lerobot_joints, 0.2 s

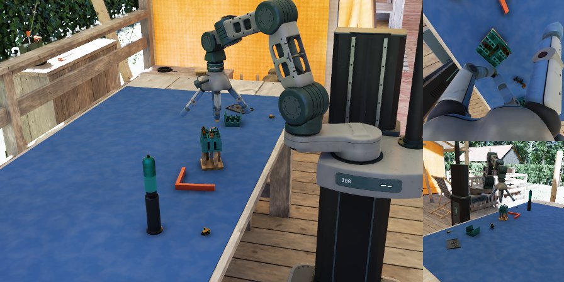R joints 74 45 17 102 0 60 37, -77 -492 190, 0 0 -100, -91 -41 0, 5, tips 0 -12 157, 117 0 144, 0 12 157, -112 0 148. Torso joints 570. Base. Camera 1534 59 823, -86 -31 -40, -32 95 -3
{"j1.pos": 74.0, "j2.pos": 44.9, "j3.pos": 17.4, "j4.pos": 102.1, "j5.pos": -0.4, "j6.pos": 60.4, "j7.pos": 37.0, "grip.pos": 3, "thumb_x.pos": 0.0, "thumb_y.pos": -11.8, "thumb_z.pos": 157.5, "index_x.pos": 117.2, "index_y.pos": 0.0, "index_z.pos": 144.2, "middle_x.pos": 0.0, "middle_y.pos": 12.4, "middle_z.pos": 157.5, "ring_x.pos": -111.7, "ring_y.pos": 0.0, "ring_z.pos": 148.2, "t1.pos": 569.8, "forward.pos": 0.0, "left.pos": 0.0, "turn_left.pos": 0.0}

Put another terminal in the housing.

{"j1.pos": 74.2, "j2.pos": 45.0, "j3.pos": 17.4, "j4.pos": 102.2, "j5.pos": -0.4, "j6.pos": 60.4, "j7.pos": 36.7, "grip.pos": 0, "thumb_x.pos": 0.0, "thumb_y.pos": -9.2, "thumb_z.pos": 155.9, "index_x.pos": 117.2, "index_y.pos": 0.0, "index_z.pos": 144.4, "middle_x.pos": 0.0, "middle_y.pos": 7.2, "middle_z.pos": 154.8, "ring_x.pos": -111.6, "ring_y.pos": 0.0, "ring_z.pos": 148.2, "t1.pos": 569.8, "forward.pos": -0.1, "left.pos": 0.0, "turn_left.pos": 0.0}
